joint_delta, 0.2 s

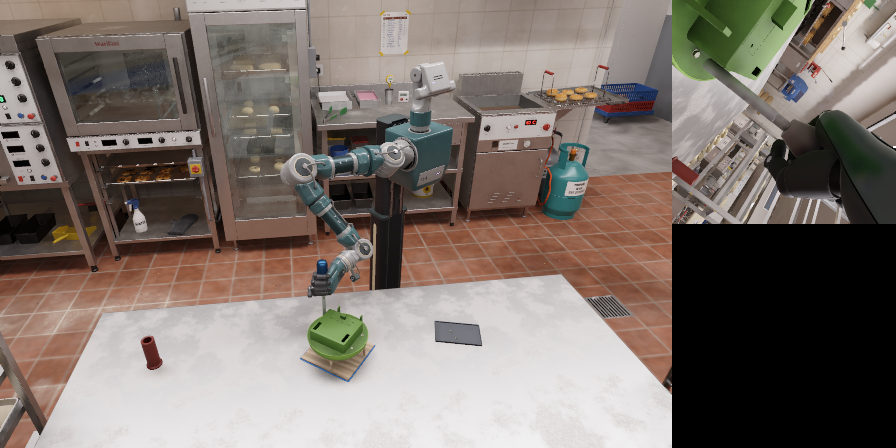R joints 47 103 -101 123 -2 -98 49, 197 -625 212, -49 -86 -11, 87 -48 -15, 0, tips 35 63 103, 20 36 70, 6 34 69, -9 31 65, -22 30 63. Torso joints 734. Base. Camera 1152 -1187 1069, -70 51 -50, 60 80 -2

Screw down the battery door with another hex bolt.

R505522516517506506483500t499502499i501509486m499512490r499513489l500510485 B500500500
